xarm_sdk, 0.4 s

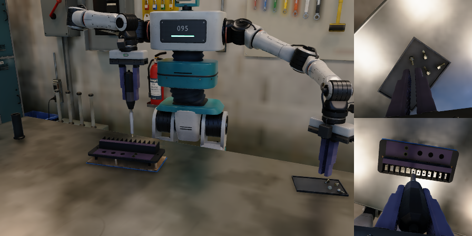R 448 -119 241, 0 1 -100, 1 -100 -1, 33. L 494 555 51, -1 0 -100, 68 73 0, 9. Base. Camera 1460 332 495, -92 -25 -29, -26 97 0
right.set_servo_cartesian([448.5, -119.0, 241.0, -179.6, 0.0, 0.5])
right.set_gripper_position(218)
left.set_servo_cartesian([493.7, 555.4, 50.8, -179.7, -0.3, 136.9])
left.set_gripper_position(61)
base.move(0.0, 0.0, 0.0)

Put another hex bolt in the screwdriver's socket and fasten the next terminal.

right.set_servo_cartesian([448.4, -119.1, 242.1, -179.6, -0.1, 0.5])
right.set_gripper_position(0)
left.set_servo_cartesian([494.2, 555.8, 48.9, -179.9, -0.3, 136.8])
left.set_gripper_position(64)
base.move(0.0, -0.1, 0.0)
